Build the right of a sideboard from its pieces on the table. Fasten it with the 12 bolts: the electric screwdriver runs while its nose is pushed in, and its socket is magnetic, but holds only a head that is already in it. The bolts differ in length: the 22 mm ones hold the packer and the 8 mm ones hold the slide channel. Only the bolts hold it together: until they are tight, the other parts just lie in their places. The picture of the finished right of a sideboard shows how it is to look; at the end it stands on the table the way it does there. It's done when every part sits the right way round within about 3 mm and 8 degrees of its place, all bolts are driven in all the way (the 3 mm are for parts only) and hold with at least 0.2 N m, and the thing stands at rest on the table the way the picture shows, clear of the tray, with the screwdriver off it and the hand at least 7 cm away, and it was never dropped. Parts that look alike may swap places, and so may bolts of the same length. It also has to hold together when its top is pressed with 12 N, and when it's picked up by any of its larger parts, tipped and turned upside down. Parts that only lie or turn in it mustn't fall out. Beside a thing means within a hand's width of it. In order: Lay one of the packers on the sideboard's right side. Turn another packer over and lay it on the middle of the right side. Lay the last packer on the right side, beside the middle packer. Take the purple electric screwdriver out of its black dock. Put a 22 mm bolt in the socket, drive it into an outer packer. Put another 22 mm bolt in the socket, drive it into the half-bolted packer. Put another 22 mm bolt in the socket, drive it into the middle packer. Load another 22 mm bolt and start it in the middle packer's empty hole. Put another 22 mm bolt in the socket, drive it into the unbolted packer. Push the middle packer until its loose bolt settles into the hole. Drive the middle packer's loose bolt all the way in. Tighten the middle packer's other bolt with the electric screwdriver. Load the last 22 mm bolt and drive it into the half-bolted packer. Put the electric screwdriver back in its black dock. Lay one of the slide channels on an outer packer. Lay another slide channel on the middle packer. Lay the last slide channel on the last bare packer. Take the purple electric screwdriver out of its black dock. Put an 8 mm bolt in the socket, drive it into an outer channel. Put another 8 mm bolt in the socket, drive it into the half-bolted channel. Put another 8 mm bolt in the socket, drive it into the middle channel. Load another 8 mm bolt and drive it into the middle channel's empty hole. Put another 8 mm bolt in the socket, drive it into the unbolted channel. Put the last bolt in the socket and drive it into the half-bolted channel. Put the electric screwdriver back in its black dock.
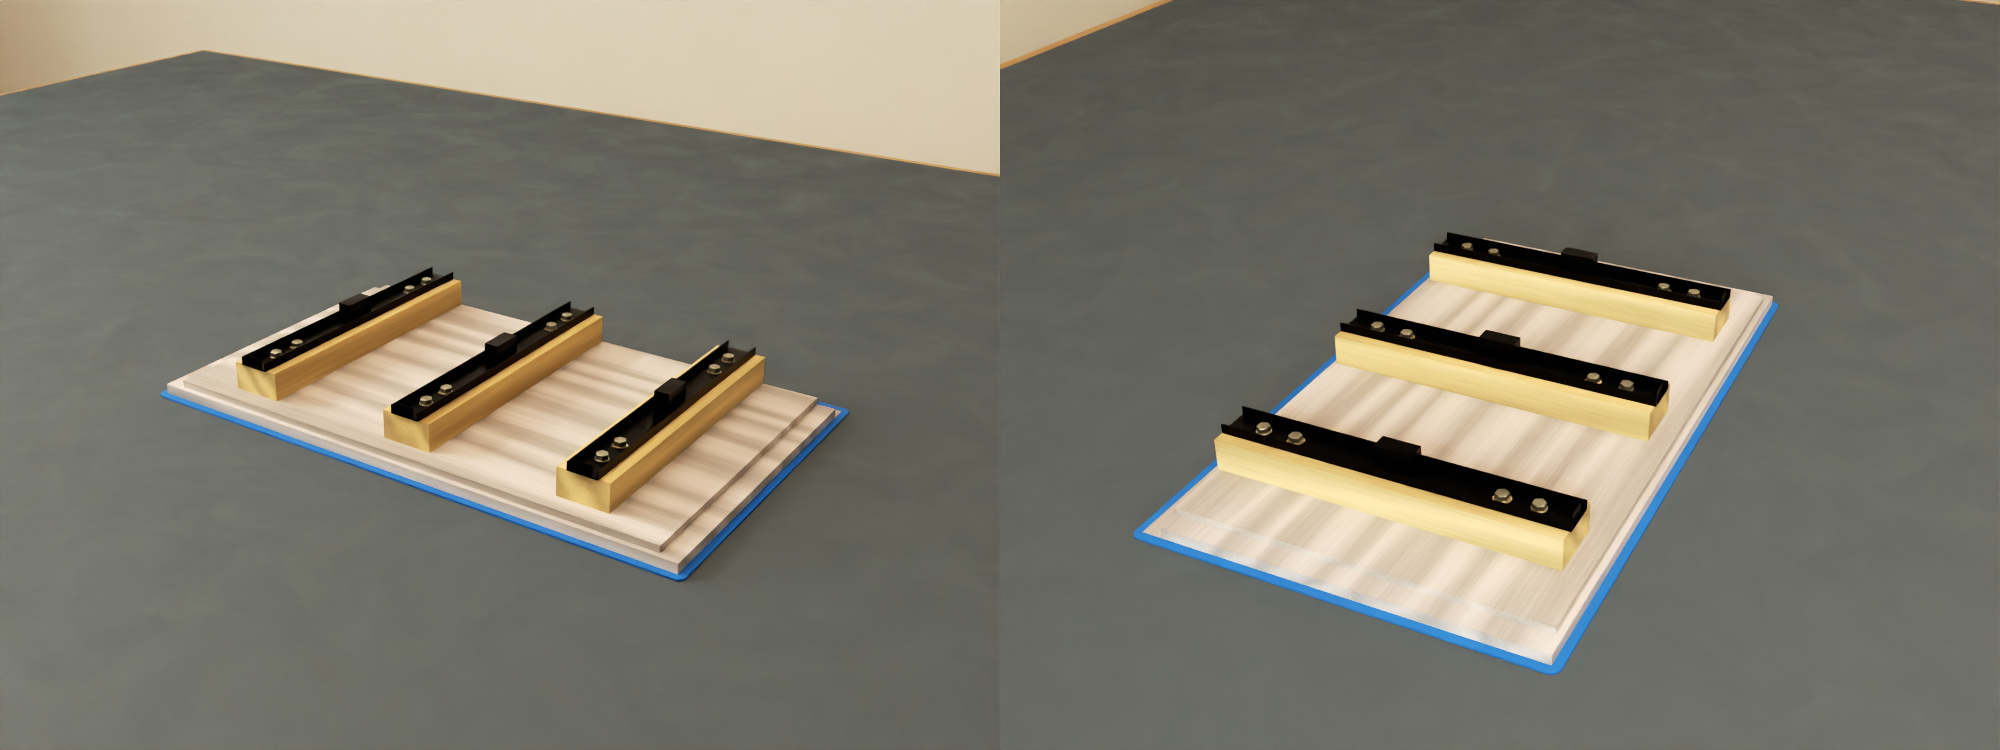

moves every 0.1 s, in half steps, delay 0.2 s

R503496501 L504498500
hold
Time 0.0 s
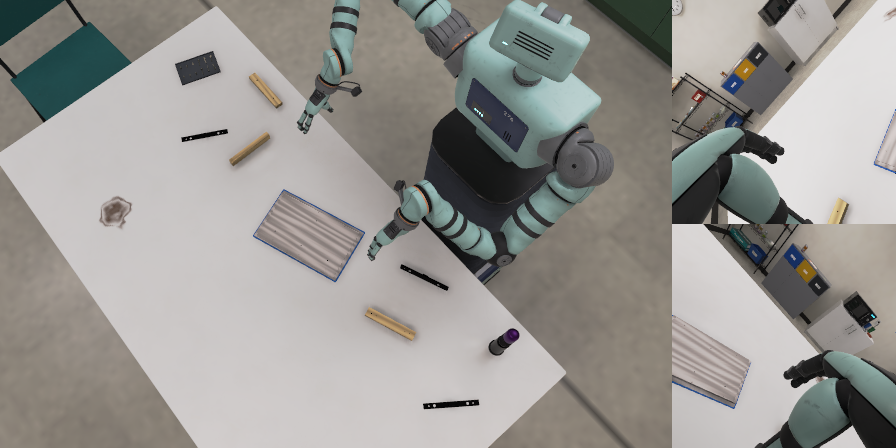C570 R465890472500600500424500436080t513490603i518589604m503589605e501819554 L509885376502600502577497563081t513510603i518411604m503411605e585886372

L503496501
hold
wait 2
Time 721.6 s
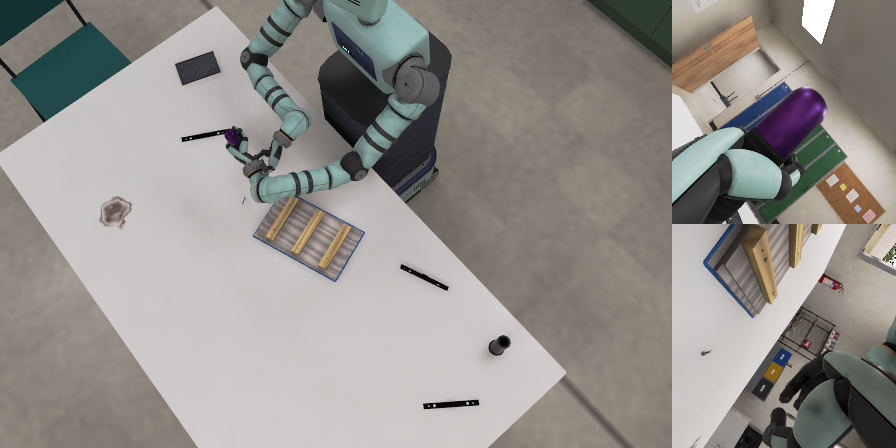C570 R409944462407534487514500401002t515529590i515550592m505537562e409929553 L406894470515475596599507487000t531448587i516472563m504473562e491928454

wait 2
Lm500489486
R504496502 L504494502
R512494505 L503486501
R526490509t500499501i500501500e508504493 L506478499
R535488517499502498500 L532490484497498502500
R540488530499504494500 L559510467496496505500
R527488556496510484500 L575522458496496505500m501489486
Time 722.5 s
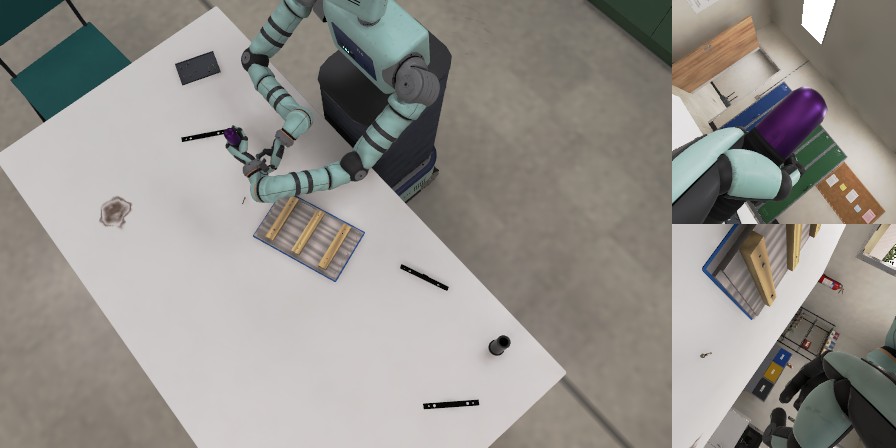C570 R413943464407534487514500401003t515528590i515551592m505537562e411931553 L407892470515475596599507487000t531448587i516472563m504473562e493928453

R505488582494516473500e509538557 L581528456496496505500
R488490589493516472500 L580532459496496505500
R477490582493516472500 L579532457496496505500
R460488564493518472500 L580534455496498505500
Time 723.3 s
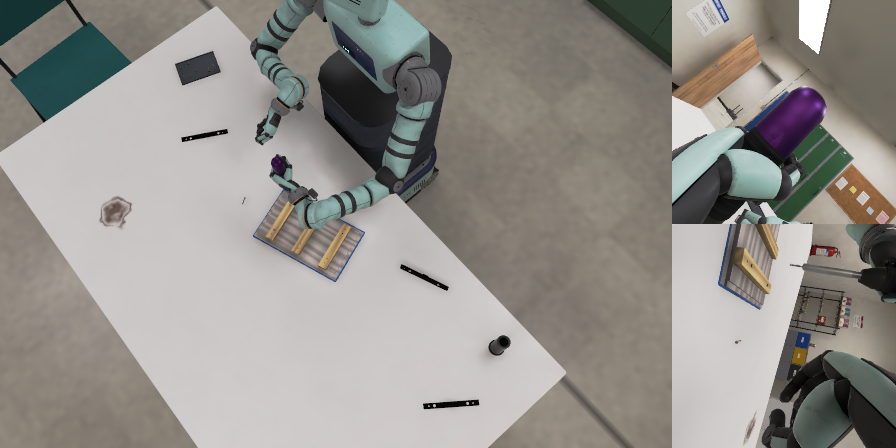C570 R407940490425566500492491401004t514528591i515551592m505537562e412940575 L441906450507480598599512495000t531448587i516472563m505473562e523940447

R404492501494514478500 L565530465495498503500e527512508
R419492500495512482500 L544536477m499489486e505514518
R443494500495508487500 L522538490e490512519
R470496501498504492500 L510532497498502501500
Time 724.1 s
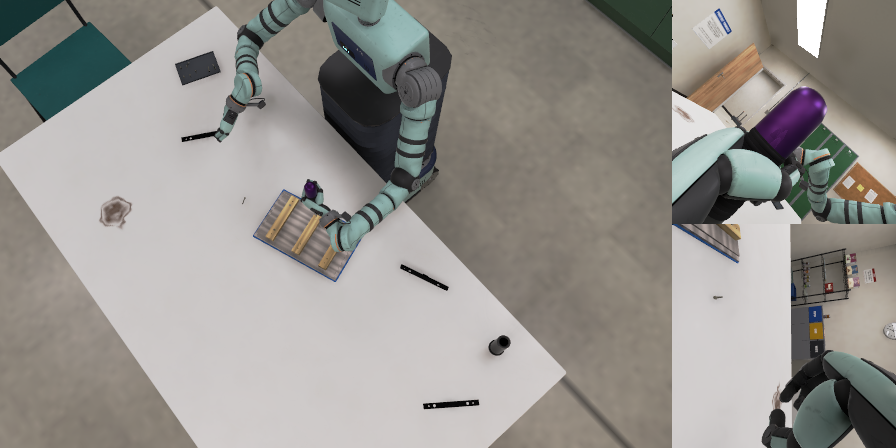C570 R381939490442581505477489403004t515528591i515551592m505537562e404933578 L458921439505483598599515498000t531448587i516472563m504473562e530945451

Lm500489486
hold
hold
hold
hold
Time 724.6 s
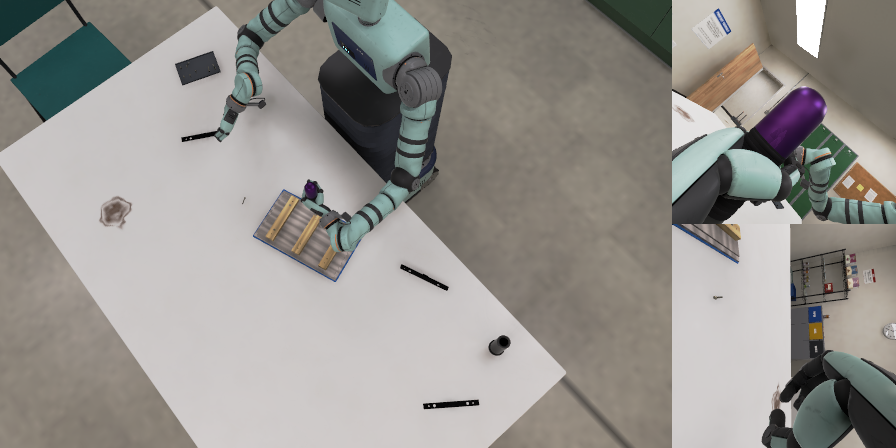C570 R381939490442581505477489403004t515528591i515551592m505537562e404933578 L458921439505483598599516498000t531448587i516472563m504473562e530945451

hold
hold
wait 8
Lm501489486
hold
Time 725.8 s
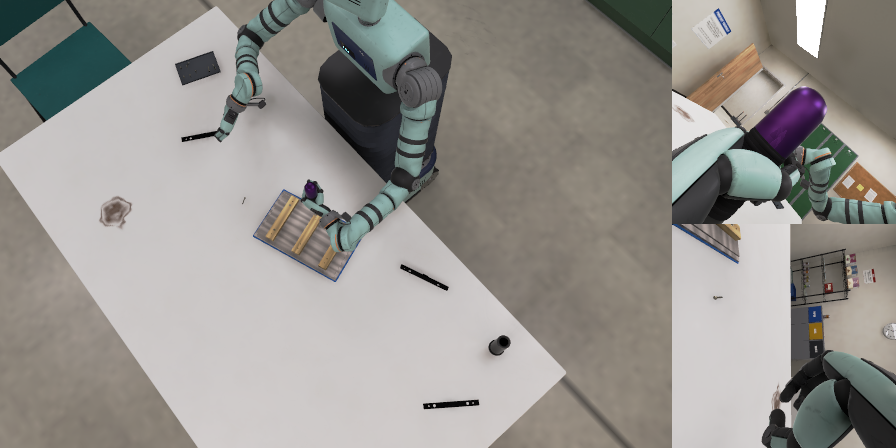C570 R381939490442581505477489403004t515528591i515551592m505537562e404933578 L458921439505483599599516498000t531448587i516472563m505473562e530945451

hold
Lm500489486
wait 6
Lm499489486
hold
hold
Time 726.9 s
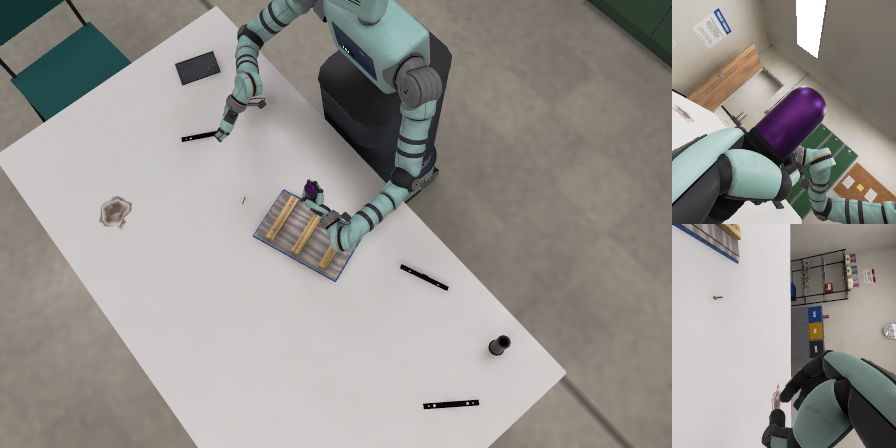C570 R381939490442581505477489403004t515528591i515551592m505537562e404933578 L458921439505483599599516498000t531448587i516472563m504473562e530945451

hold
hold
hold
Li501489479m500489486
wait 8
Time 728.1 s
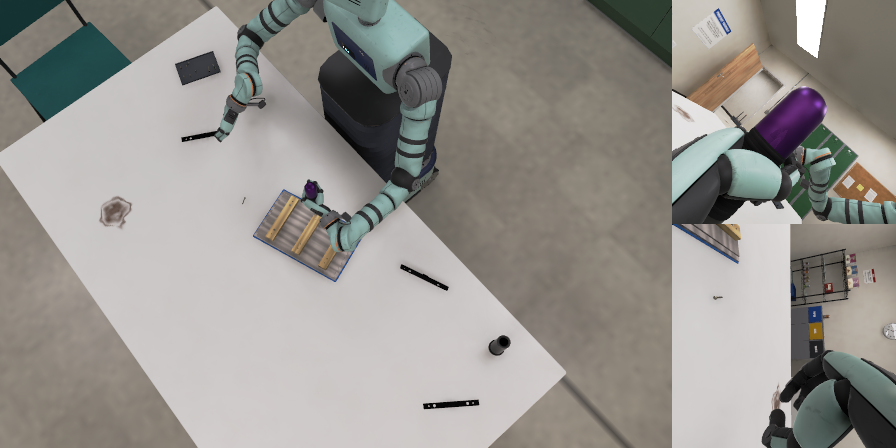C570 R381939490442581505477489403004t515528591i515551592m505537562e404933578 L458921439505483599599516498000t531448587i516472563m504473562e530945451

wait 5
Lm501489486
hold
hold
Lm500489486
Li502490479
hold
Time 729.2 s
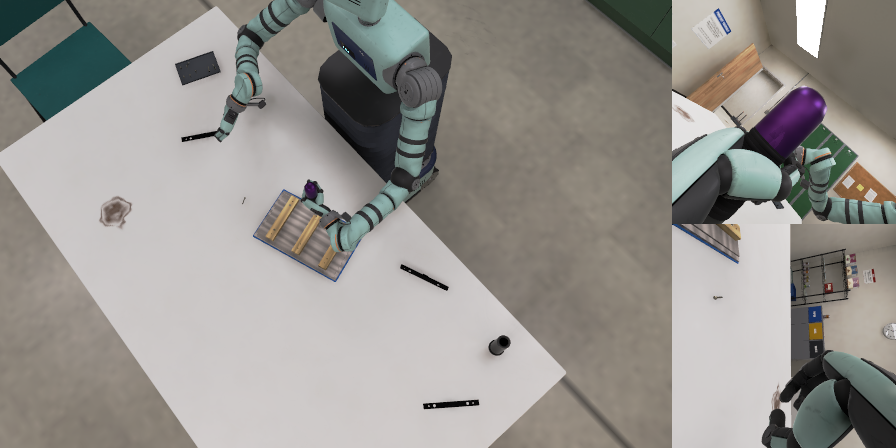C570 R381939490442581505477489403004t515528591i515551592m505537562e404933578 L458921439505483599599516498000t531448587i516472563m505473562e530945451

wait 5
Lm499489486
Li501490479
hold
hold
hold
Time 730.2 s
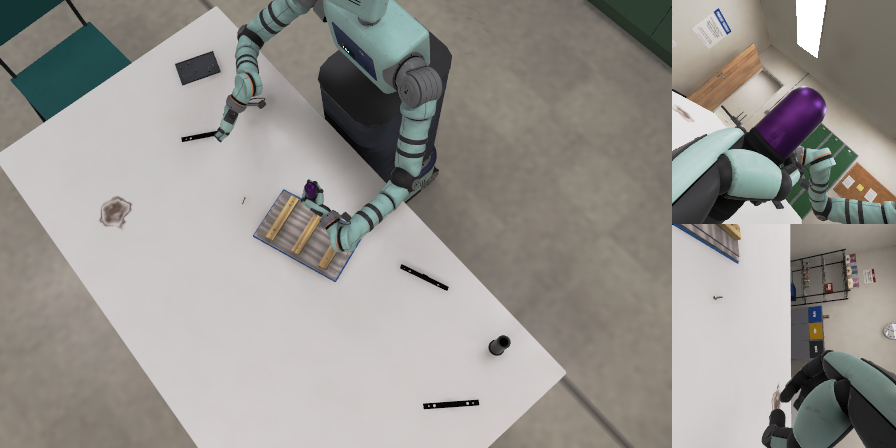C570 R381939490442581505477489403004t515528591i515551592m505537562e404933578 L458921439505483598599516498000t531448587i516472563m504473562e530945451

hold
hold
Lm500489486
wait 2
L501496502
L499500498e488498502
L496504498
L496504500
L497504499
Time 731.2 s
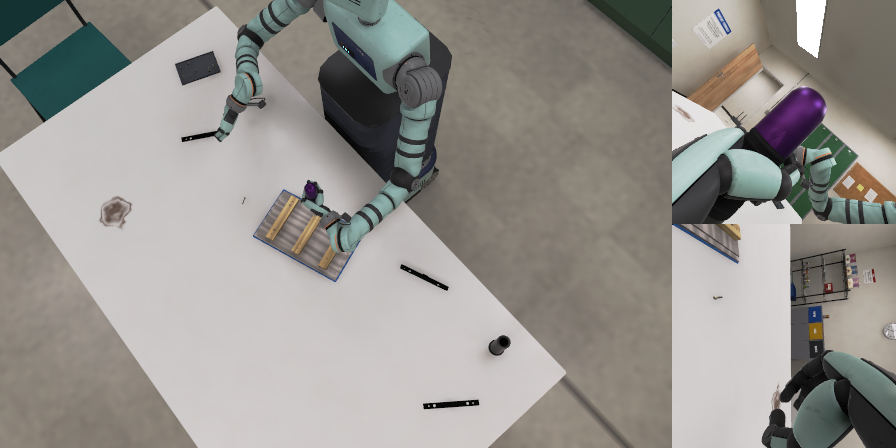C570 R381939490442581505477489403004t515528591i515551592m505537562e404933578 L458922439505483598599516498000t531448587i516472563m504473562e529945451

L500502500
L502502503
L503504505
L503504505
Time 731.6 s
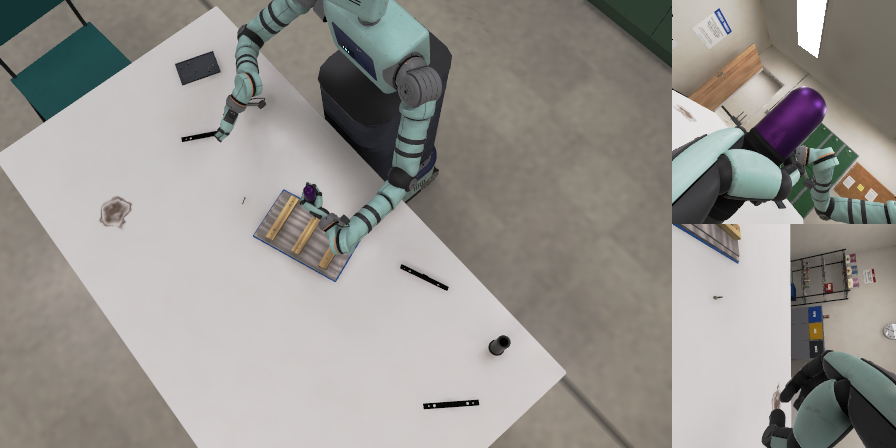C570 R381939490442581505477489403004t515528591i515551592m505537562e404933578 L457924438505483598599516498000t531448587i516472563m504473562e528945451

L502496503
hold
L501496502
hold
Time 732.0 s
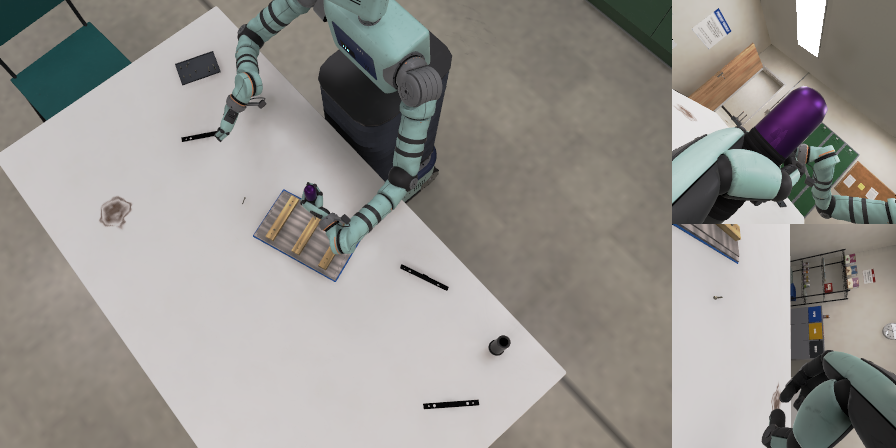C570 R381939490442581505477489403004t515528591i515551592m505537562e404933578 L457924439505484599599516498000t531448587i516472563m504473562e529945451

hold
hold
hold
hold
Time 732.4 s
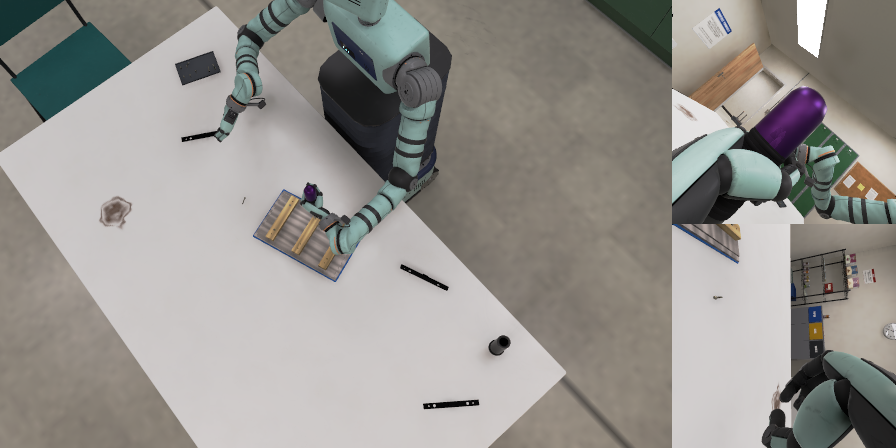C570 R381939490442581505477489403004t515528591i515551592m505537562e404933578 L457924438505483599599516498000t531448587i516472563m504473562e529945451

Lm501489486
hold
hold
Lm500489486
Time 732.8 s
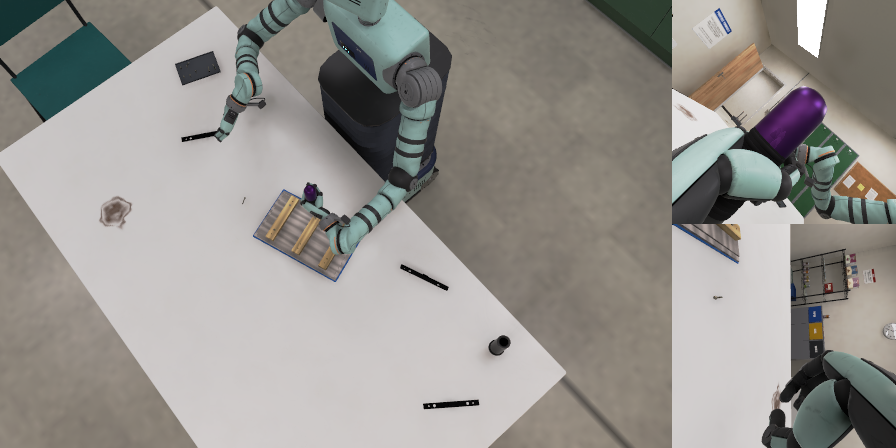C570 R381939490442581505477489403004t515528591i515551592m505537562e404933578 L457924438505483599599516498000t531448587i516472563m505473562e529945451

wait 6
L502496503m499489486
hold
L500498504
hold
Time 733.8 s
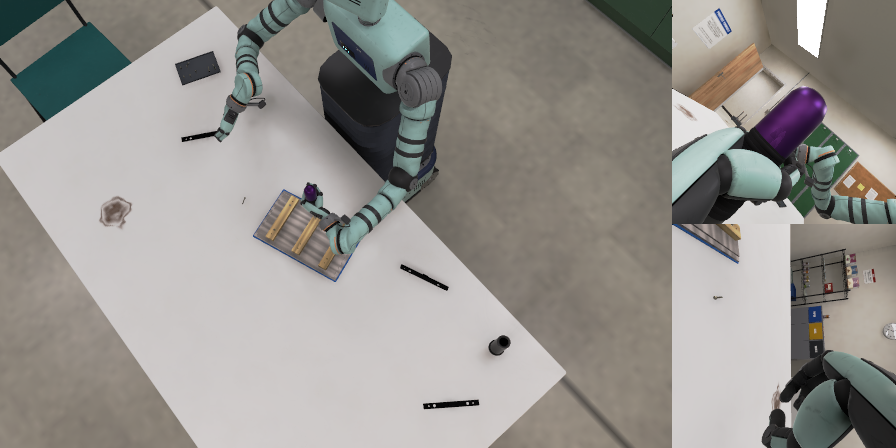C570 R381939490442581505477489403004t515528591i515551592m505537562e404933578 L457924439505484599599516498000t531448587i516472563m504473562e529945451

L502496503
hold
L501496502m500489486
L501498502
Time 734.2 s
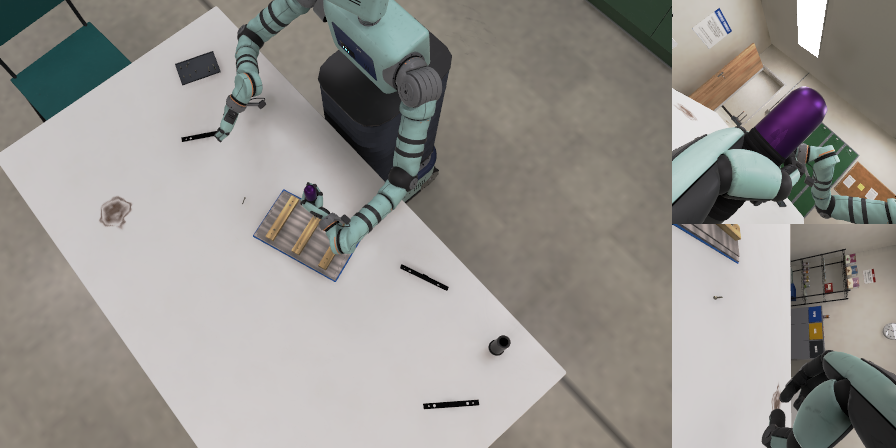C570 R381939490442581505477489403004t515528591i515551592m505537562e404933578 L457925439505484599599516498000t531448587i516472563m504473562e529945451

L502498503
L502500503
L502500503e490502503
L501502502
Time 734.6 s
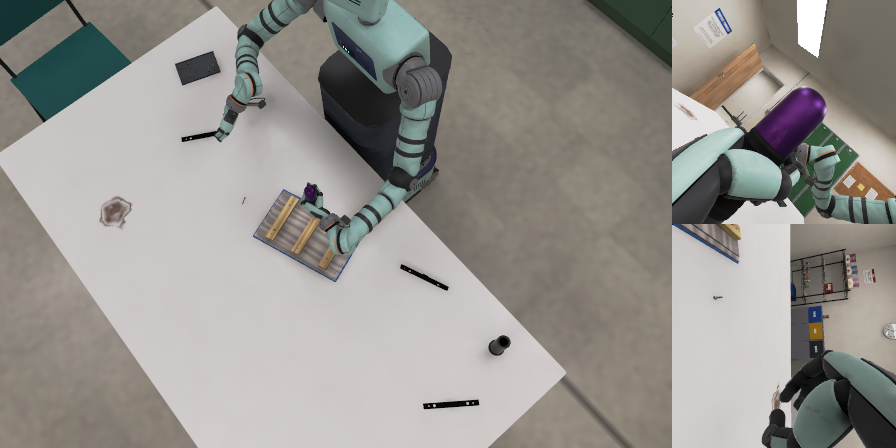C570 R381939490442581505477489403004t515528591i515551592m505537562e404933578 L457925439505483599599516498000t531448587i516472563m504473562e529945451

L499504503
L500504504
L502504503
L502502503
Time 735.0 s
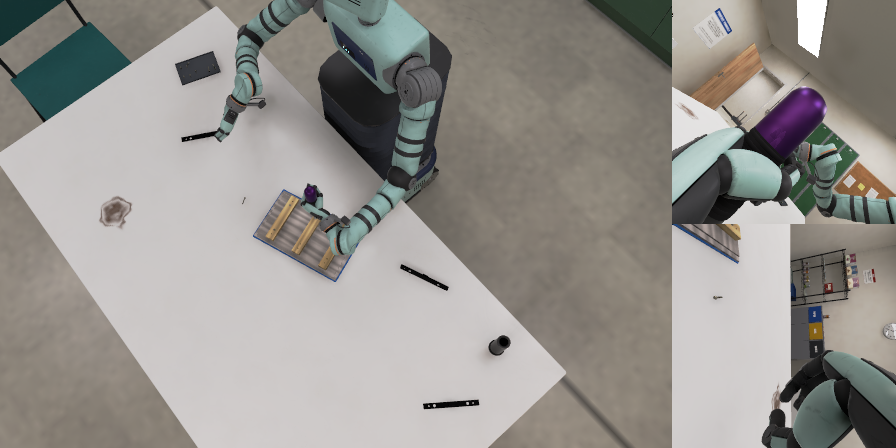C570 R381939490442581505477489403004t515528591i515551592m505537562e404933578 L457927439505484599599516498000t531448587i516472563m504473562e528946452

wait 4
L501496502m501489486
hold
hold
Lm500489486
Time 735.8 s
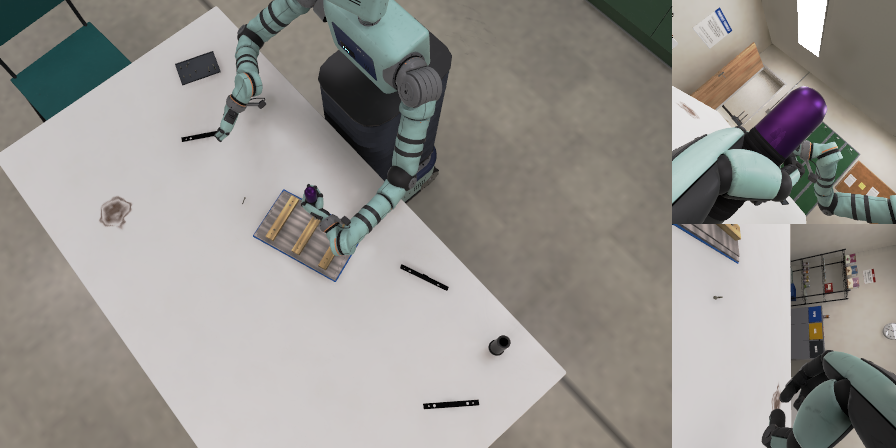C570 R381939490442581505477489403004t515528591i515551592m505537562e404933578 L457928439505484599599516498000t531448587i516472563m505473562e528945452

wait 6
Lm499489486
hold
L501500502
L501502502
hold
L501502502502500499500
L501502502m500489486
L501502502503500501500
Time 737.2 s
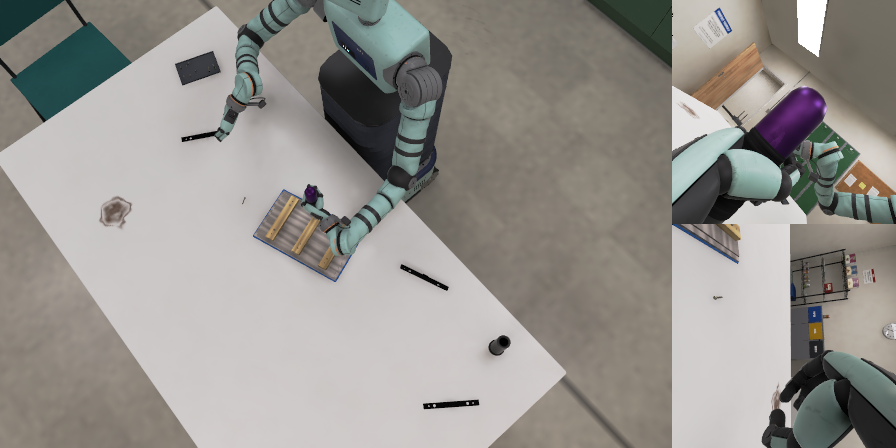C570 R381939490442581505477489403004t515528591i515551592m505537562e404933578 L457928439504484599599516498000t531448587i516472563m504473562e528945452

hold
L501502502i501490479
hold
hold
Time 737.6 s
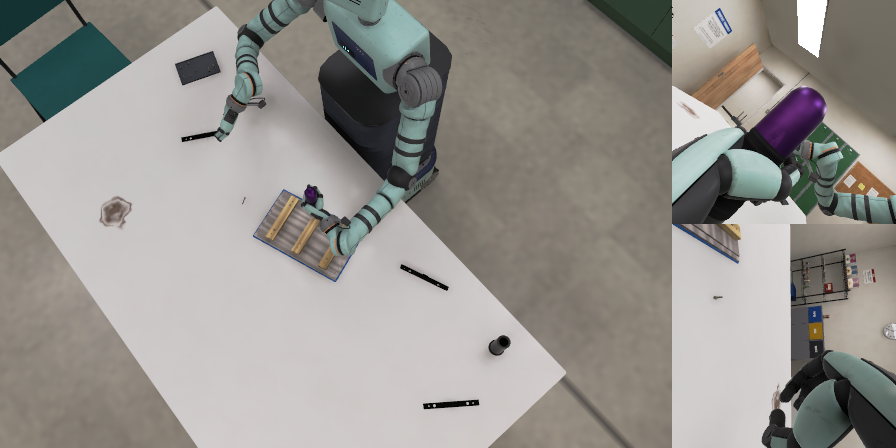C570 R381939490442581505477489403004t515528591i515551592m505537562e404933578 L457929439504484599599516498000t531448587i516472563m505473562e528946452

hold
L501502502
hold
hold
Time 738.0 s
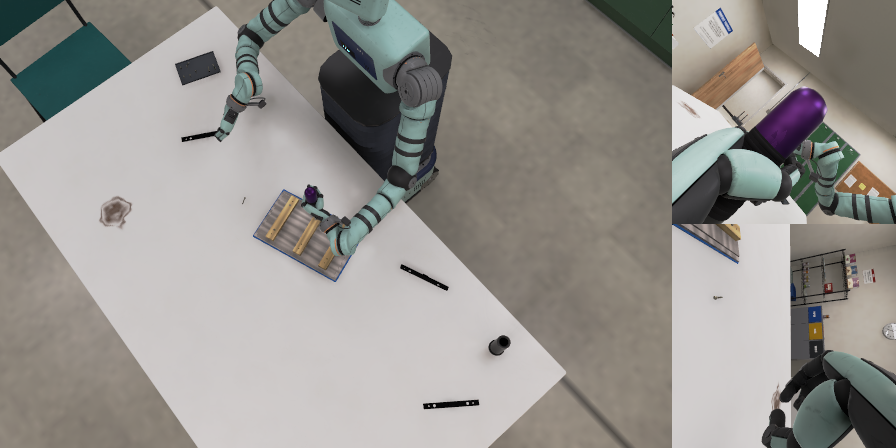C570 R381939491442581505477489403004t515528591i515551592m505537562e404933578 L457929439504484599599516498000t531448587i516472563m504473561e528946453

L499502503
L501502506
hold
L502502496
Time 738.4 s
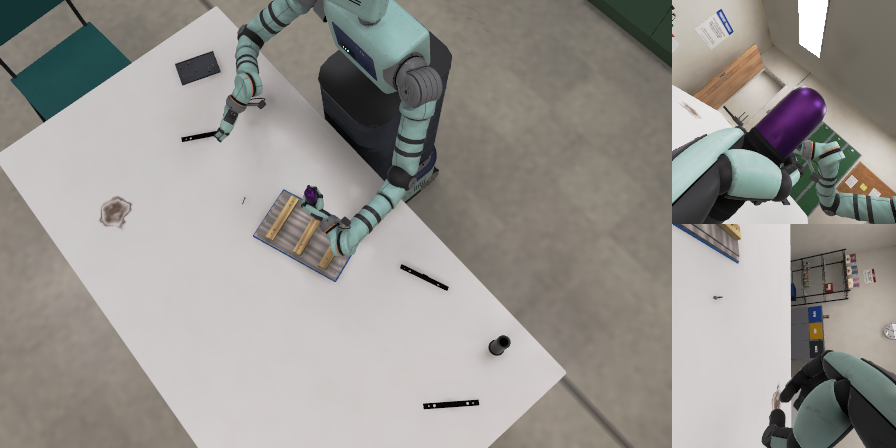C570 R381939490442581505477489403004t515528591i515551592m505537562e404933578 L457929439504484599599515499000t531448587i516472563m504473562e528946453

hold
hold
L500502509
hold
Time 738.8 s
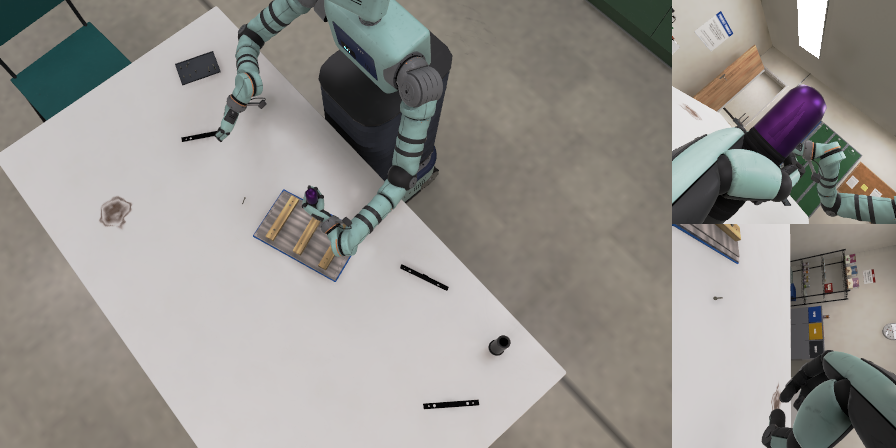C570 R381939490442581505477489403004t515528591i515551592m505537562e404933578 L457930438504484599599516499000t531448587i516472563m505473562e528946453

L503502501
hold
hold
L501502502
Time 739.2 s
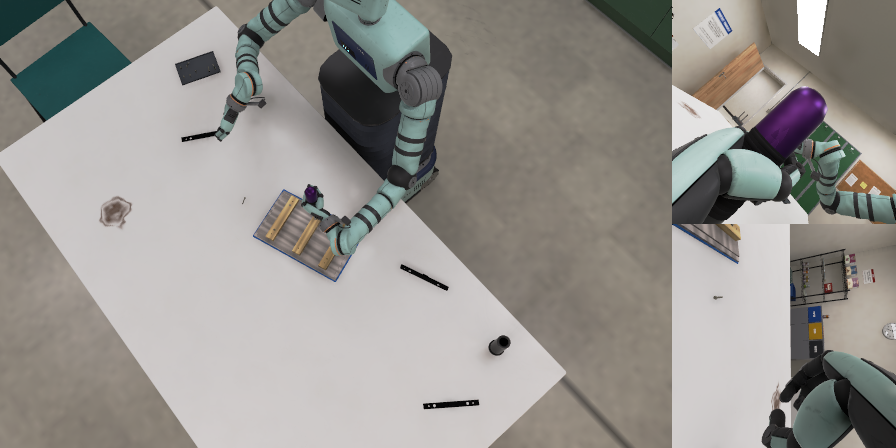C570 R381939491442581505477489403004t515528591i515551592m505537562e404933578 L457929439504485599599516498000t531448587i516472563m505473562e528946452

hold
L501504502
hold
L501502502
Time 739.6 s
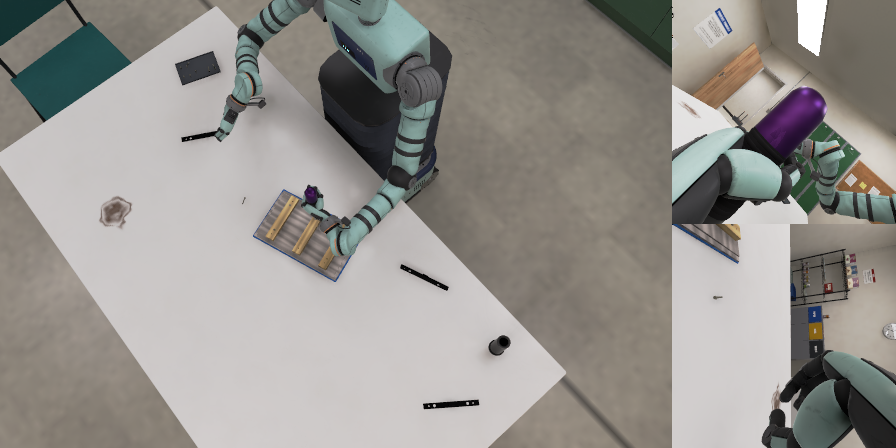C570 R381939491442581505477489403004t515528591i515551592m505537562e404933578 L457930439504484599599516498000t531448587i516472563m505473562e528945452

hold
hold
L501502502
hold
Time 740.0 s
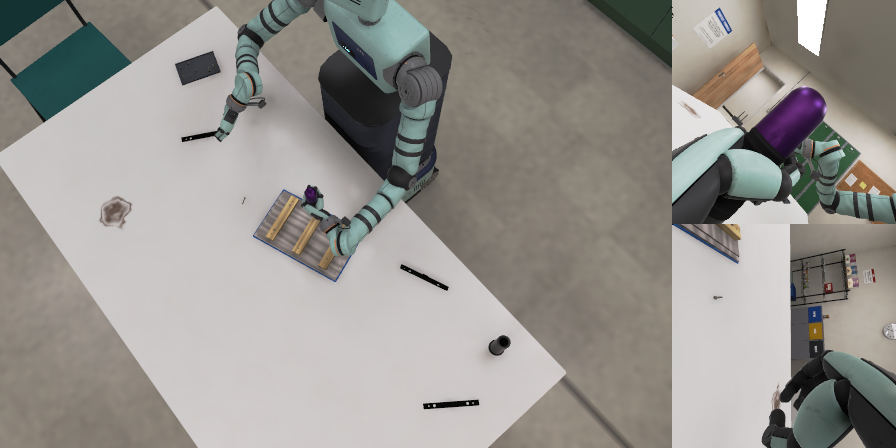C570 R381939490442581505477489403004t515528591i515551592m505537562e404933578 L457930439504484599599516498000t531448587i516472563m505473562e528946452

L501504502
Lm501490485
L501502502
hold
